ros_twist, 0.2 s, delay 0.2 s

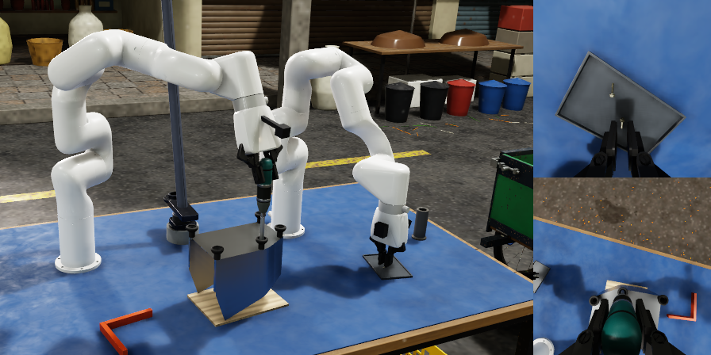R 475 40 377, 37 12 -92, 29 -96 -1, 34. L 396 484 39, 0 0 -100, 93 38 0, 13. Camera 1766 -601 882, -84 42 -34, 43 90 5

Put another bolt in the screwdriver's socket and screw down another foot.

right_twist: {linear: {x: -0.010, y: 0.001, z: 0.000}, angular: {x: 0.00, y: 0.00, z: 0.00}}
right_gripper: {position: 0.000}
left_twist: {linear: {x: 0.001, y: -0.002, z: 0.000}, angular: {x: 0.00, y: 0.00, z: 0.00}}
left_gripper: {position: 0.013}
